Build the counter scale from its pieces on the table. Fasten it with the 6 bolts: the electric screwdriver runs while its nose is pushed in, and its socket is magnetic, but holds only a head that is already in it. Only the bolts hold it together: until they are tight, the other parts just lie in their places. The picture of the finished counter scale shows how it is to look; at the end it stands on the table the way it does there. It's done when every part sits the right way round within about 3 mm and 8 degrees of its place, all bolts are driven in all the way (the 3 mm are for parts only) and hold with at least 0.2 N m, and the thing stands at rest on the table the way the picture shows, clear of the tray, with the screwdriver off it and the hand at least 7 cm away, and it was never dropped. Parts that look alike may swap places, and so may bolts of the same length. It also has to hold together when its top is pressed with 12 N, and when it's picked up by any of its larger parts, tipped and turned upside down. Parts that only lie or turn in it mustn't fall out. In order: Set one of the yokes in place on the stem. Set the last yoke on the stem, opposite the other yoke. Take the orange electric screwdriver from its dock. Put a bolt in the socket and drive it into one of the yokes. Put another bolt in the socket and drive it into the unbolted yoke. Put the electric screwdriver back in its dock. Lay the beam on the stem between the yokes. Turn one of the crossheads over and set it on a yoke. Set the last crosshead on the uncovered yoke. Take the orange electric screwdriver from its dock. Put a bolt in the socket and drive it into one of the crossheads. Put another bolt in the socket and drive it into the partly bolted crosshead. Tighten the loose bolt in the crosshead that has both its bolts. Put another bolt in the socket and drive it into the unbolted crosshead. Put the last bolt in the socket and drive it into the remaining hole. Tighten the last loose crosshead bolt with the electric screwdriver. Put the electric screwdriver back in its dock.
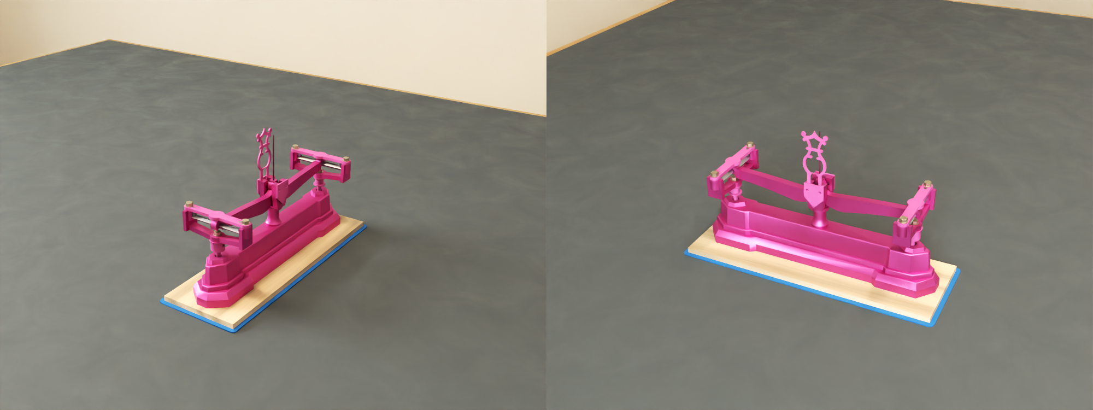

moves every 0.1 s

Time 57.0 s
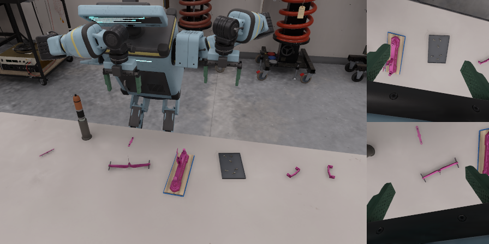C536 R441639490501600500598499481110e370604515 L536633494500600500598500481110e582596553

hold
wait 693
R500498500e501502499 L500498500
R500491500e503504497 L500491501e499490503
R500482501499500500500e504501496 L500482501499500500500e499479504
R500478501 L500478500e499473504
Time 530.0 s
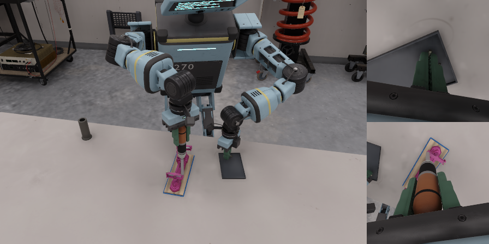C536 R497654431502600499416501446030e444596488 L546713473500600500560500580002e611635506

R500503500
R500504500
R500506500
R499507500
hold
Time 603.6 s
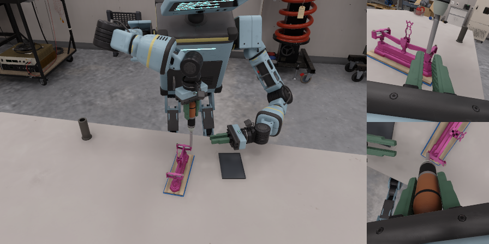C536 R506656470501600500416500446030e434585493 L527686472402500483483499598014e619683548

hold
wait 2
R500503500
R500500500
R500497500
R496494501
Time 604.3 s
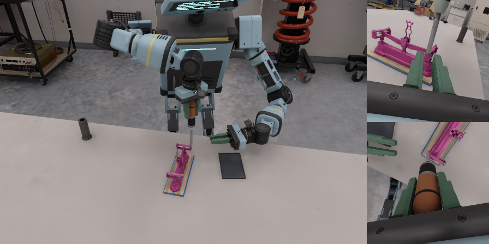C536 R506655470501600500416500446030e434585493 L527686472402500483483499598014e619683548

R491491502
R483488504
R476490506
R473494505e474495510
R475497505
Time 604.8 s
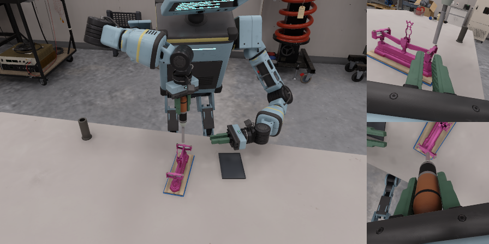C536 R497651472501600500416501446030e424583497 L527686472402500483483499598014e619682548

R482501504
R491503502
R497502500
hold
hold
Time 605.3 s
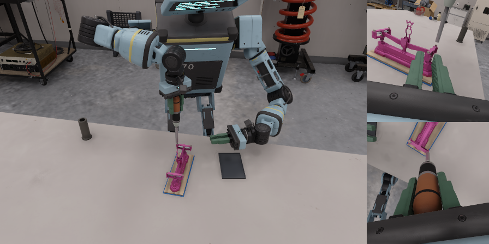C536 R492652473501600500416501446030e419583498 L527686472402500483483499598014e619682548

hold
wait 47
R501501501
R501503501
R501504500
R500503500
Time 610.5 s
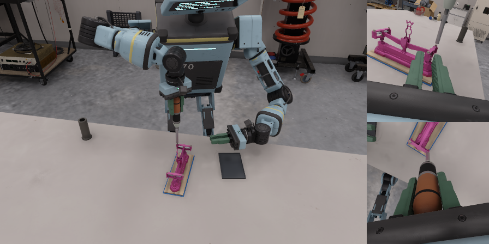C536 R492653473501600500416501446030e420584498 L527686472402500483483499598014e619682548

R500504500
R500505500
R500505500
R500504500
R500506500
